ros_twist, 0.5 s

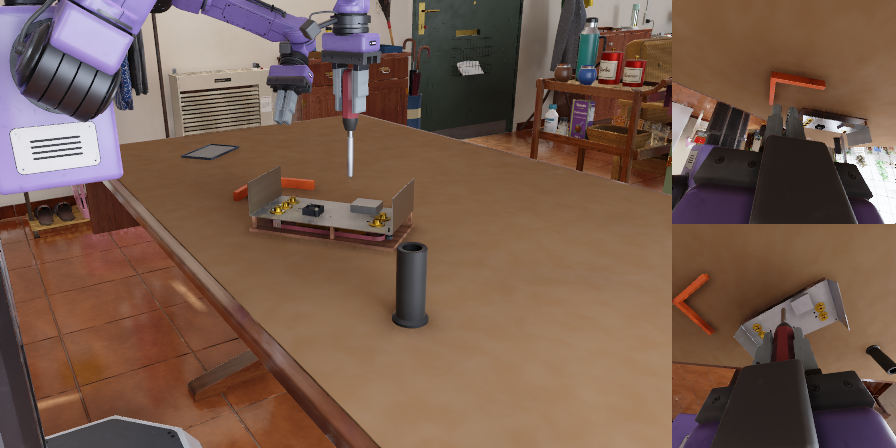R 535 -134 978, -1 1 -100, 36 -93 -1, 28. L 547 197 901, -40 -37 -84, 66 -75 2, 9. Base. Camera -7 -1072 1155, 45 82 -35, 88 -48 -2

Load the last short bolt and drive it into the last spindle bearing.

right_twist: {linear: {x: -0.001, y: -0.113, z: -0.028}, angular: {x: 0.01, y: -0.01, z: -1.15}}
right_gripper: {position: 0.000}
left_twist: {linear: {x: -0.104, y: 0.175, z: 0.055}, angular: {x: 0.35, y: -0.68, z: -0.66}}
left_gripper: {position: 0.010}
cmd_vel: {linear: {x: 0.000, y: 0.000}, angular: {z: 0.000}}
